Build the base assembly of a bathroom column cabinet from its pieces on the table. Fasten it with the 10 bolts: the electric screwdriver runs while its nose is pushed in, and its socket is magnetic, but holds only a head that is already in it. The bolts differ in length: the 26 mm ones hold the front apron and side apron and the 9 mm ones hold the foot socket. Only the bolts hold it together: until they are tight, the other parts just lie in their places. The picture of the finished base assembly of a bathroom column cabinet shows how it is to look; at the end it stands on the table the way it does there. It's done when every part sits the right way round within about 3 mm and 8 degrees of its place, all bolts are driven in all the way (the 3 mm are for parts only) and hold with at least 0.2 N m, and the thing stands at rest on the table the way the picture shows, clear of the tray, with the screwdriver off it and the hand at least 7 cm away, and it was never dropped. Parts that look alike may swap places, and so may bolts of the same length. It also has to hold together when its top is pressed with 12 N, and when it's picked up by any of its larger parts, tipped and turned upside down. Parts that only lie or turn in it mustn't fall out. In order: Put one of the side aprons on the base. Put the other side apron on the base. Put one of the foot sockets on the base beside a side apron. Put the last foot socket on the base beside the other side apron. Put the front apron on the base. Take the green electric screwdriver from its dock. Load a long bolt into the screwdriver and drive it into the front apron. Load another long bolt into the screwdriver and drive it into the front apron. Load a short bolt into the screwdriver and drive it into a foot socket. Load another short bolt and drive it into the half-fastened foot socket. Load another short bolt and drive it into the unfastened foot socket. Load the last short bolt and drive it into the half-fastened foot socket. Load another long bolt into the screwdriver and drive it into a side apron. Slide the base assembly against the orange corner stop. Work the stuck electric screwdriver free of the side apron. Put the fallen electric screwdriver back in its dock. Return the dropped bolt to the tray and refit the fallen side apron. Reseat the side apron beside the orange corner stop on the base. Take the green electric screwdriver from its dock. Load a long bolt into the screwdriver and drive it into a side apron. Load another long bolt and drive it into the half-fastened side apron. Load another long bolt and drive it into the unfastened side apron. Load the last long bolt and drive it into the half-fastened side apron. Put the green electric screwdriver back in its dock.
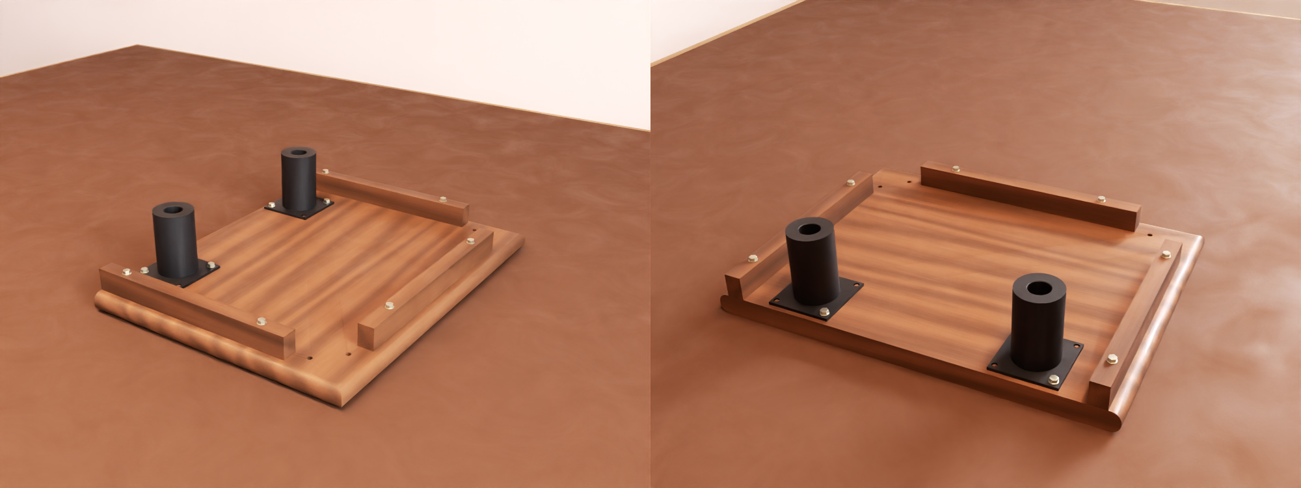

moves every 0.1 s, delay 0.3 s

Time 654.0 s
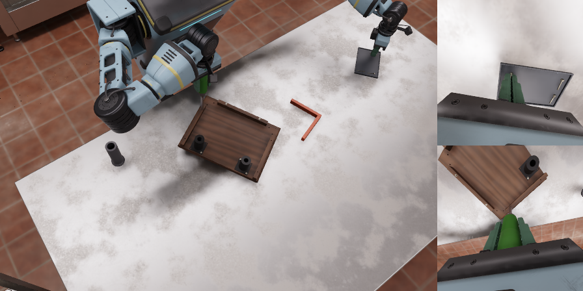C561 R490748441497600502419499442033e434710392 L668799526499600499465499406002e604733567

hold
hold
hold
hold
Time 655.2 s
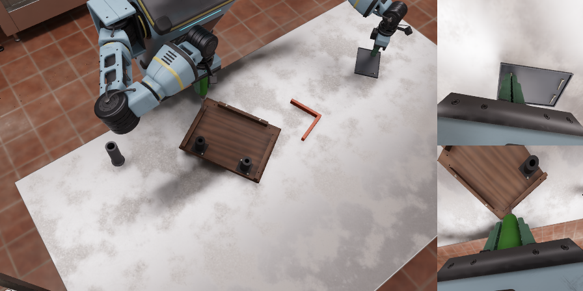C561 R490751441499600500419499442033e434712391 L668799526499600499465499406002e604733567

hold
hold
hold
hold
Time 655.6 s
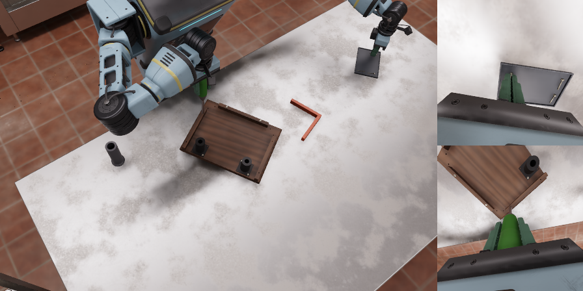C561 R490753441500600500419500442033e433713391 L668799526499600499465499406002e604733567

hold
R500500499
R500502499
R500503499
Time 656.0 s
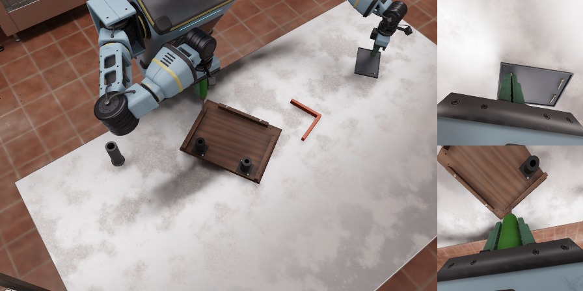C561 R490753441500600500419500442033e433713391 L668799526499600499465499406002e604733567

R500503499
R500503499
R501503499
R501504499
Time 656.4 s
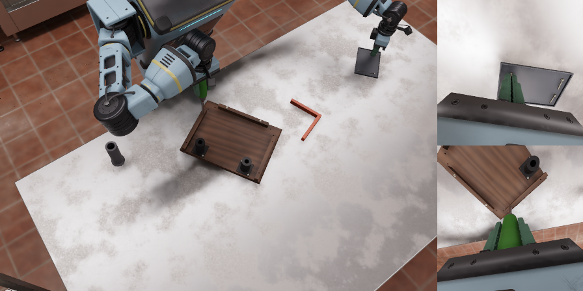C561 R489754441501600499419500442033e433714391 L668799526499600499465499406002e604733567

R501504499
R501505499
R500505499e501499500
R500505498
